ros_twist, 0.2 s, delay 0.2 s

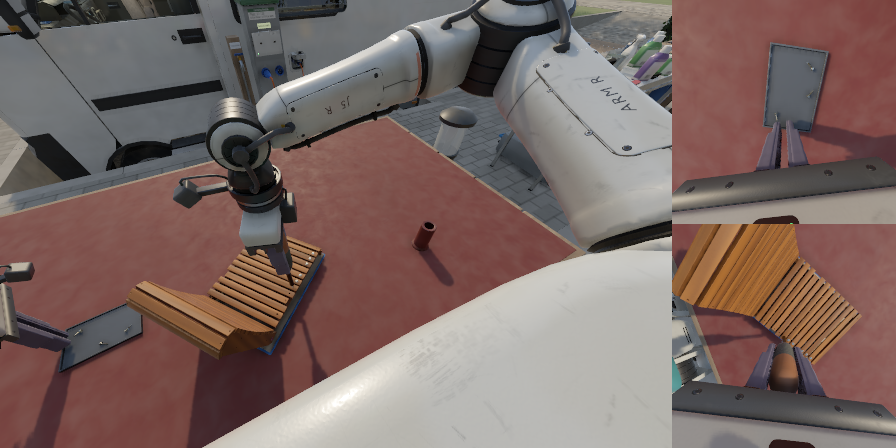R 396 -37 165, -1 -1 -100, 95 -30 0, 33. L 493 445 32, -2 5 -100, -93 -37 0, 10. Base. Head -25 50. Camera 140 -32 551, 58 -27 -77, -42 -91 0

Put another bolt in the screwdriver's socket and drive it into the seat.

right_twist: {linear: {x: 0.003, y: -0.002, z: -0.012}, angular: {x: 0.00, y: 0.00, z: 0.00}}
right_gripper: {position: 0.000}
left_twist: {linear: {x: 0.000, y: 0.000, z: 0.000}, angular: {x: 0.00, y: 0.00, z: 0.00}}
left_gripper: {position: 0.010}
cmd_vel: {linear: {x: 0.000, y: 0.000}, angular: {z: 0.00}}
head: {pan: 0.00, tilt: 0.00}
